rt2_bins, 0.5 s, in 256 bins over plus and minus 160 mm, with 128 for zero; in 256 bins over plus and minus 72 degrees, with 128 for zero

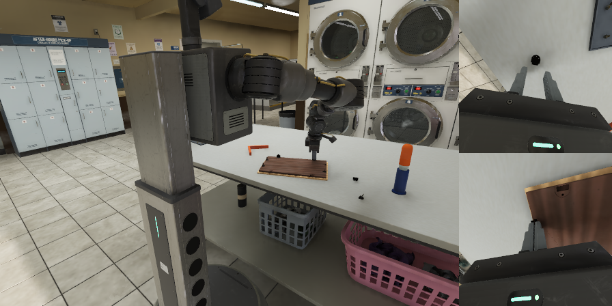R 661 -180 38, 35 12 -93, -87 -32 -37, 0. L 431 590 53, -1 0 -100, 83 -56 0, 34. Base. Camera -520 -654 492, 70 63 -32, 66 -75 -5

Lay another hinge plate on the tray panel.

0 128 127 126 128 128 128 254 128 128 128 128 128 128 176 128 128 128
